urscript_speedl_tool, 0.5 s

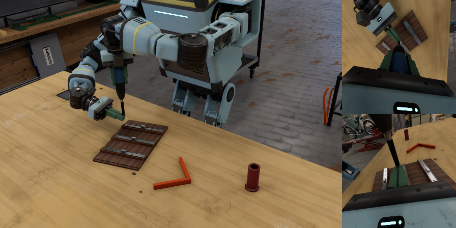R -220 727 1253, 89 24 -39, -41 1 -91, 2. L -211 569 1252, 0 100 0, 96 0 28, 35. Base. Camera 836, -2 50 87, 100 3 0

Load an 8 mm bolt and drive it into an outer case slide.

speedl(in_tool([-0.001, -0.007, -0.002, 0.00, 0.00, 0.00]), a=5) # right
rq_move(255) # right
speedl(in_tool([0.000, 0.000, 0.000, 0.00, 0.00, 0.00]), a=5) # left
rq_move(254) # left
set_base([0.000, 0.000, 0.000])
